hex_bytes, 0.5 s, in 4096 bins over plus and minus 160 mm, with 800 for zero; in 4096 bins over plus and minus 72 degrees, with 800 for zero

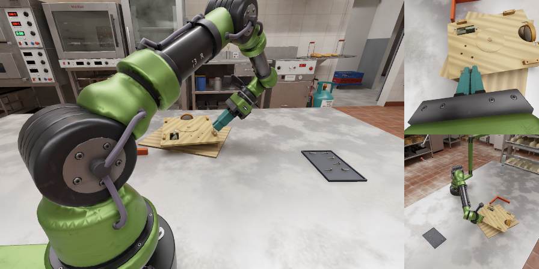R 51 250 603, -70 72 -7, -13 -3 99, 6. Camera 314, -1 43 90, 100 1 0

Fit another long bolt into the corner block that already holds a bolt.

7F4800824800800800F16
